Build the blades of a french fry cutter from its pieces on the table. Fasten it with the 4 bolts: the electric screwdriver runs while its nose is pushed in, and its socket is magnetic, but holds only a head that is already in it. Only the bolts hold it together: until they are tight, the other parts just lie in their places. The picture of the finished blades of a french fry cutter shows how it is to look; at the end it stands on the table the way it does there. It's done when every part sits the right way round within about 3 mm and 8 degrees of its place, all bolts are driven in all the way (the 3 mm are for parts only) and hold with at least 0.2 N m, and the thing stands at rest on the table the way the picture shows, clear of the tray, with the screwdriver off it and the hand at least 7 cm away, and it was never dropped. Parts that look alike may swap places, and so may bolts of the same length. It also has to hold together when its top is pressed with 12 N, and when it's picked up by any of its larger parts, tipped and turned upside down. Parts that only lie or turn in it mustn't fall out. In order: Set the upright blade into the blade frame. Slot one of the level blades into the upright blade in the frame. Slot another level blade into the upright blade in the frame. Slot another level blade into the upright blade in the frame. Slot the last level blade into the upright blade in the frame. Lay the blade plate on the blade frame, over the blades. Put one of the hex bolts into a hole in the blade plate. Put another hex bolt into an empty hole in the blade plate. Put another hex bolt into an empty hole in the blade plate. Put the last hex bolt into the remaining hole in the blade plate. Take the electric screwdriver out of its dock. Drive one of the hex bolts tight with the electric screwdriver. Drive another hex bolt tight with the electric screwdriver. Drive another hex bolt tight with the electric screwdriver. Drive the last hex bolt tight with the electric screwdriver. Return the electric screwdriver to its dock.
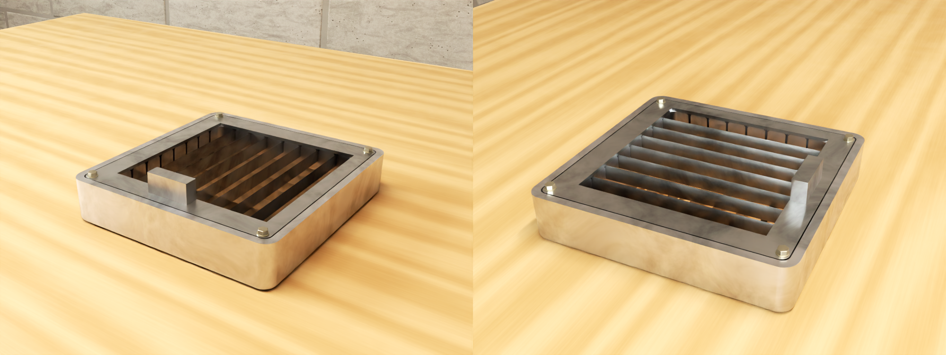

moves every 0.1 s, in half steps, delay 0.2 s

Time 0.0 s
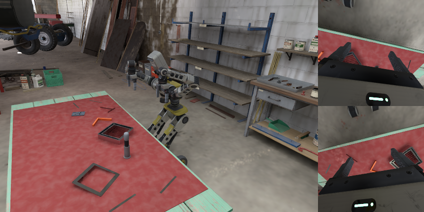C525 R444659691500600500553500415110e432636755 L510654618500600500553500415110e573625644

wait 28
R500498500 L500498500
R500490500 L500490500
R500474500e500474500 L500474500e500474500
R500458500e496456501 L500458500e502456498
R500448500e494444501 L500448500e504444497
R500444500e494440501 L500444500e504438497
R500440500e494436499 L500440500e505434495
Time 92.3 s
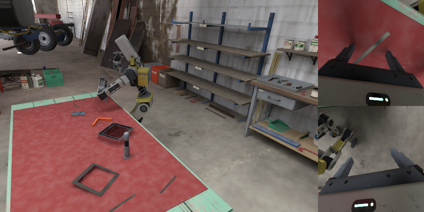C525 R377671879500600500433500574110e432638920 L357724773500600500568499427090e374681705

L484498491500462502500
L484498491500462500500e492484491
L482500491500464500500
L482500491500464500500
L484500491500464500500
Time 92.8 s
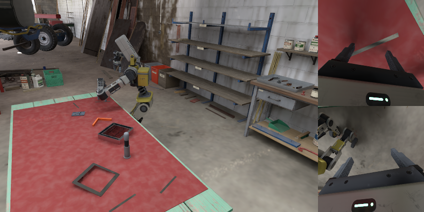C525 R377671879500600500433500574110e432638920 L352724771500600500589500455090e374680703

L484500491500464500500
L482500491500464500500
L482500491500464500500
L484500493500466500500
L489498494500472500500
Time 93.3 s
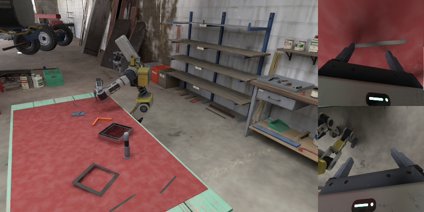C525 R377671879500600500433500574110e432639920 L348724769500600500599500488090e374680702

L493500497500484500500
L496500499500494500500
hold
hold
hold
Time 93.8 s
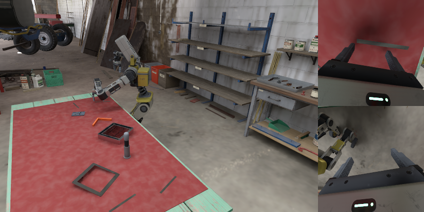C525 R377671879500600500433500574110e432639920 L345724767500600500600500509090e374681702

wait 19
L500502500
L498510500500502498500
L494518501499504496500
L496520501
L498518498500502500500
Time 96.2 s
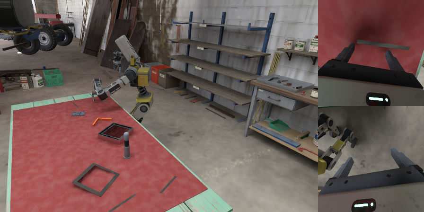C525 R377671879500600500433500574110e432639920 L344725767501600500600499508090e374681703

L502512500
L507508505
L518508507
L530508509
L547506510
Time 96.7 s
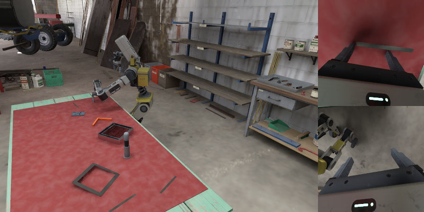C525 R377671879500600500433500574110e432639920 L344728767500600500600500507091e374682703

L559506512
L565506513
L565506513
L565506511
L563506509e506502497
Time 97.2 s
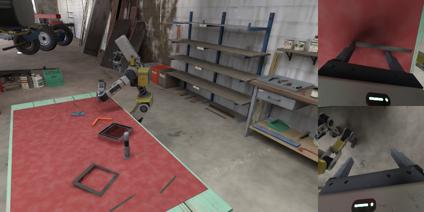C525 R377671879500600500433500574110e432639920 L357728770500600500600500507091e377684702

L556506508e497492496
L544502506
L527490503
L508474501499502496500e486478499
L500468500497508496500e474460501
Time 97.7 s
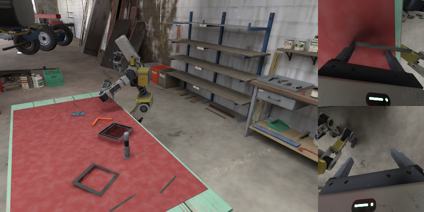C525 R377671879500600500433500574110e432639920 L370728772501600500600499507090e377684701

L504476501495516497460e471458507
L515488505491524497460e468458516
L520496509489532496464e468466526
L522500508487534496500e469466532
L522502508487534494500e472470536
